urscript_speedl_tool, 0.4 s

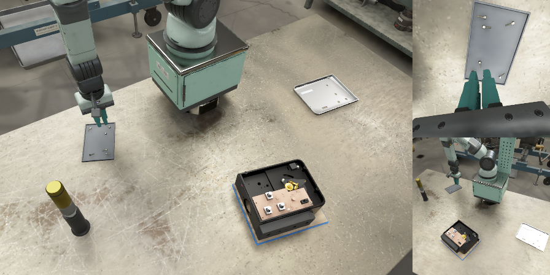R -274 769 628, 0 100 0, -87 0 -49, 10. Camera 829, 6 80 60, 100 -8 0

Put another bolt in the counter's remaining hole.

speedl(in_tool([0.008, -0.001, 0.003, 0.00, 0.00, 0.00]), a=5)
rq_move(228)
